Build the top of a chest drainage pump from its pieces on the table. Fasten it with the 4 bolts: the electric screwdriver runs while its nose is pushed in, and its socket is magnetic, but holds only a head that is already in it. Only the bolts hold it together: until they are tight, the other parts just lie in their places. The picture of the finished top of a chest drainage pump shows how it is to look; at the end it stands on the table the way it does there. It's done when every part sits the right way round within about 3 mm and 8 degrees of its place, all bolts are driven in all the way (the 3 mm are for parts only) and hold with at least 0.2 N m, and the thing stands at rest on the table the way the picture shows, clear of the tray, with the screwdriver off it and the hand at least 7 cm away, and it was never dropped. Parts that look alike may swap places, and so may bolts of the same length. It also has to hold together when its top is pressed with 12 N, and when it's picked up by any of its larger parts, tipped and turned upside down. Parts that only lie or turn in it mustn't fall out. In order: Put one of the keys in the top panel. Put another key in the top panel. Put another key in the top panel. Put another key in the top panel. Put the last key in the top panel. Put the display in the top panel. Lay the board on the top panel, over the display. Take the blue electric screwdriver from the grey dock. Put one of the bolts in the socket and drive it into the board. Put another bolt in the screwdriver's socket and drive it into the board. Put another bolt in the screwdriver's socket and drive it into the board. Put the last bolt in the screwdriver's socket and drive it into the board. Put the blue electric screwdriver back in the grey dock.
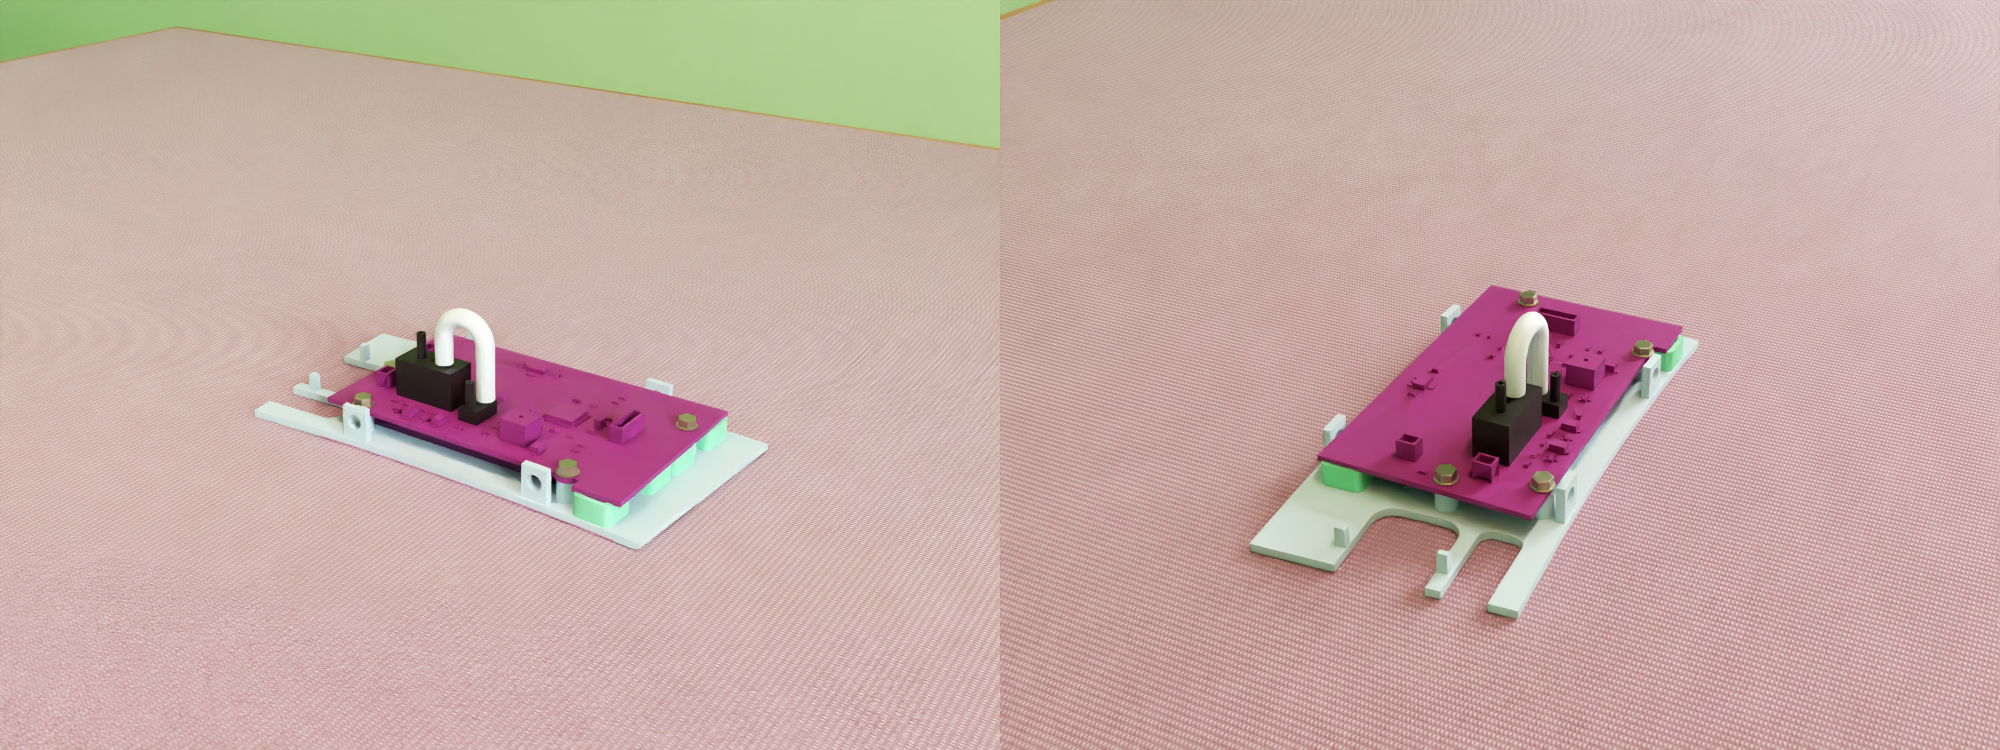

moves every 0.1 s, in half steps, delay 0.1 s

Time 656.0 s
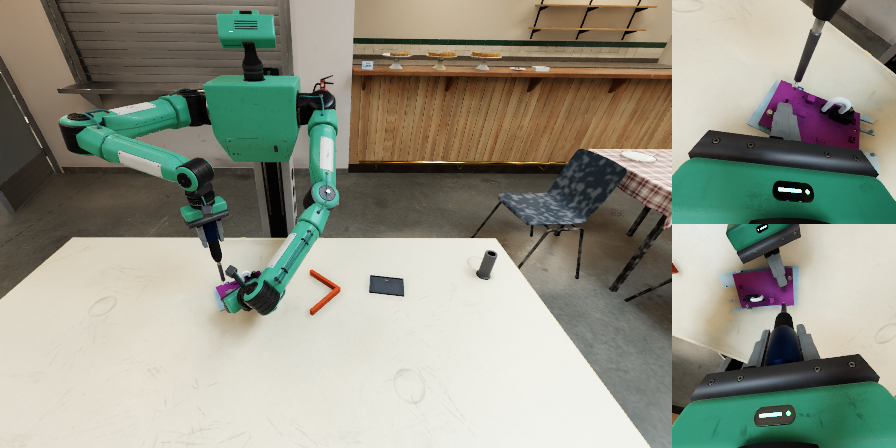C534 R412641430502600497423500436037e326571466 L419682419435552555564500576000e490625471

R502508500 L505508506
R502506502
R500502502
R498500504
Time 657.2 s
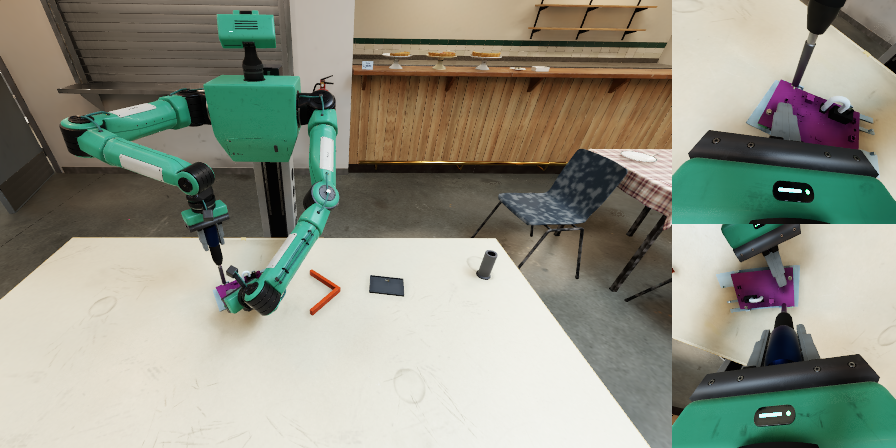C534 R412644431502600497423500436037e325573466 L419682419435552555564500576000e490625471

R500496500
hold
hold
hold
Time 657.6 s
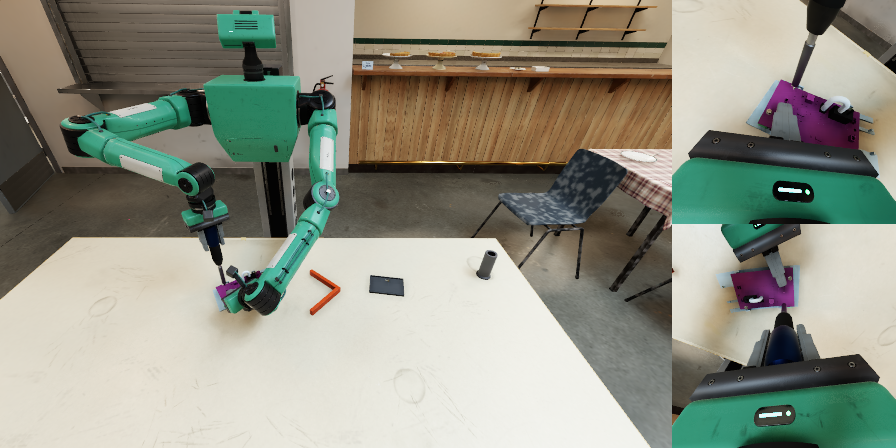C534 R412644430502600498423500436037e326573466 L419682419435552555564500576000e490625471

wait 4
R500498502
R500500502
R500504502
R502506502
R502506502
R502504502
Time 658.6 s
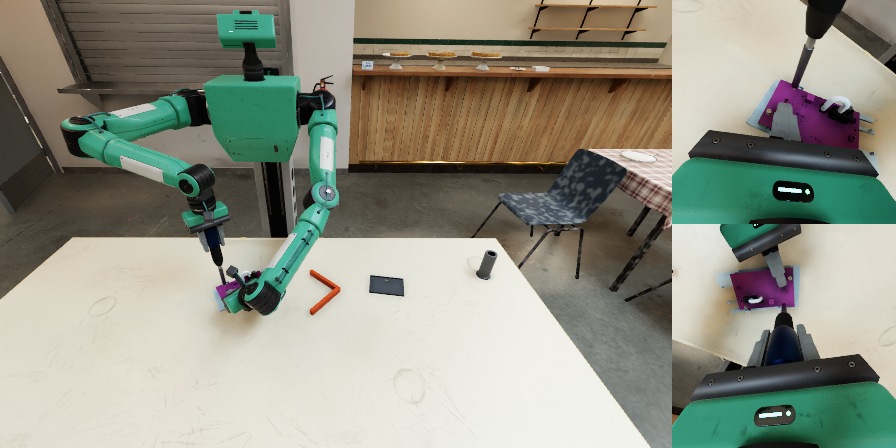C534 R412645431502600497423500436037e326573466 L419682419435552555564500576000e490625471

R500508502
R498508500
R498508500
R500508500
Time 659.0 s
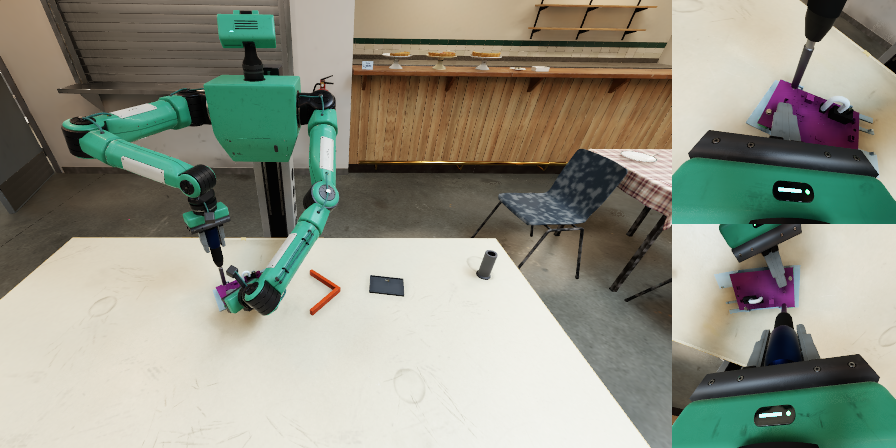C534 R412646431502600497423500436037e326574466 L419682419435552555564500576000e490625471

hold
R502508502
hold
R500508502
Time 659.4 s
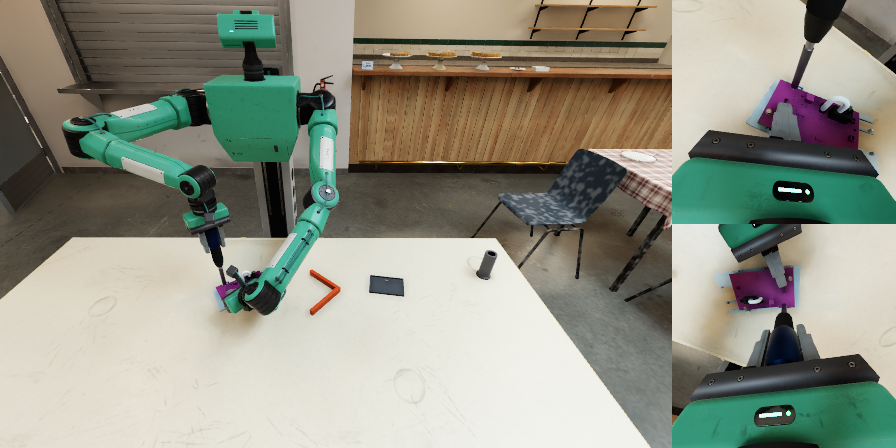C534 R412646430502600497423500436037e326574466 L419682419435552555564500576000e490625471

hold
R500508500
R500508500
hold
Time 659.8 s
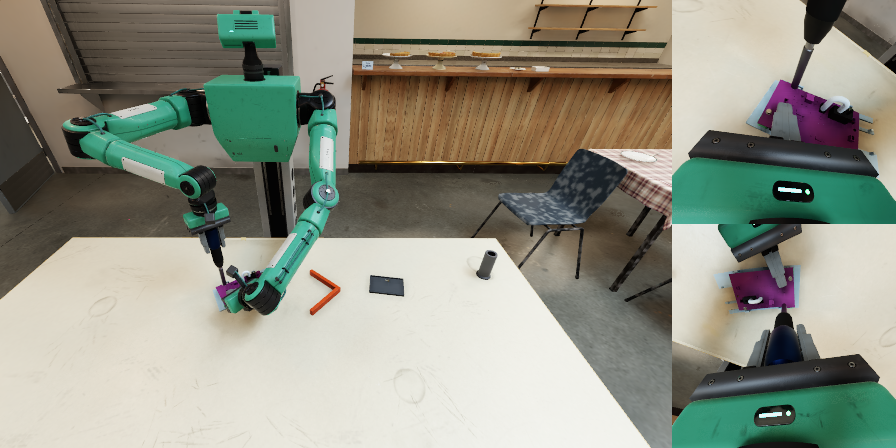C534 R412646431502600497423499436037e326574466 L419682419435552555564500576000e490625471

R500508502
hold
R500508502
R500508502
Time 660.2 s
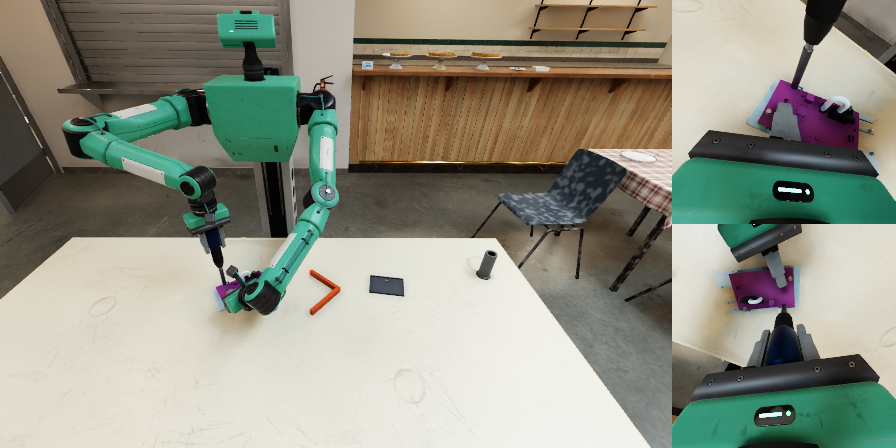C534 R412646431502600497423499436037e326574466 L419682419435552555564500576000e490625471

hold
R500508500
hold
R500508500
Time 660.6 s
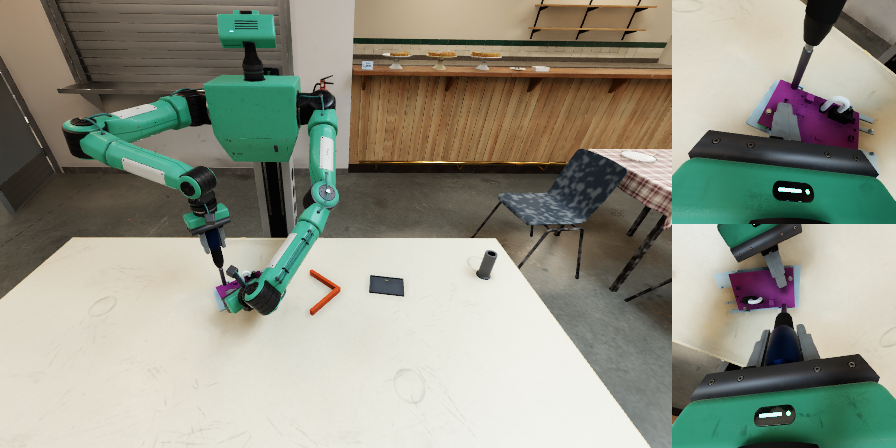C534 R412647431502600497423499436037e326574466 L419682419435552555564500576000e490625471

R500510502
hold
hold
hold
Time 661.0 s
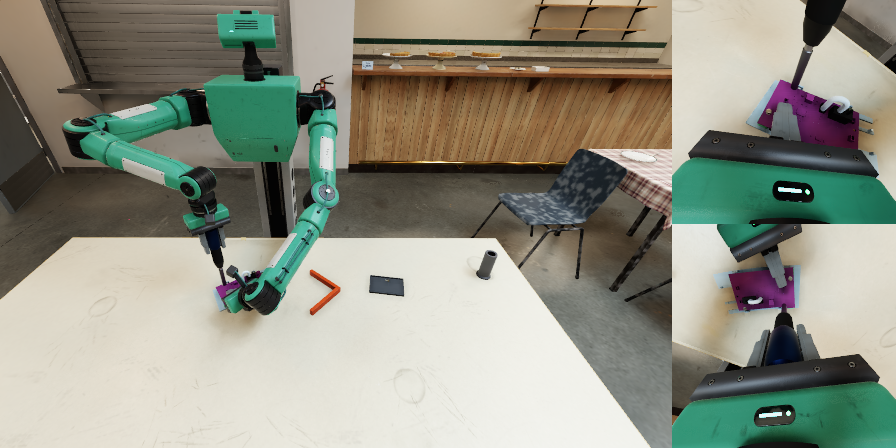C534 R412647430502600497423500436037e326574466 L419682419435552555564500576000e490625471

R500510500
hold
hold
hold
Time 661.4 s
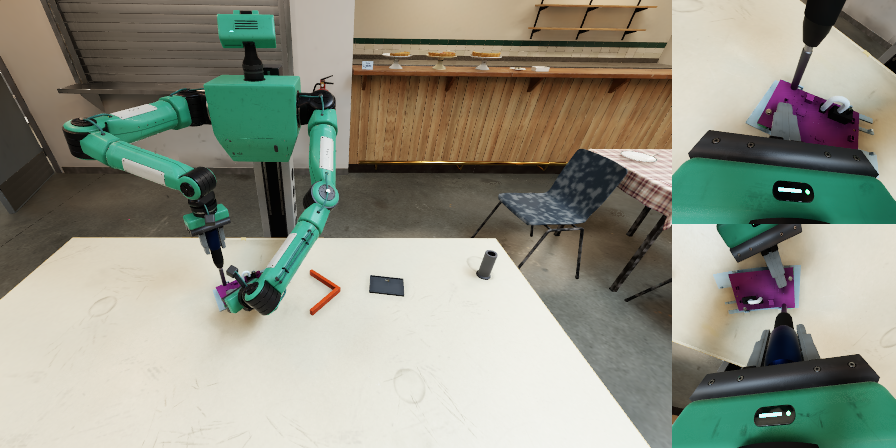C534 R412647430502600498423500436037e326574466 L419682419435552555564500576000e490625471

hold
R500508502
hold
hold
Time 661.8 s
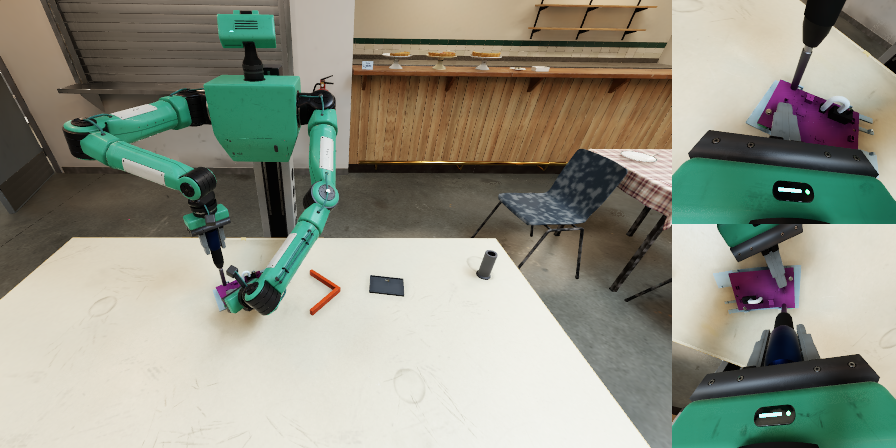C534 R412647430502600498424500435037e327574466 L419682419435552555564500576000e490625471

hold
R500508502
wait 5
R500506502
R500502502
R500498502
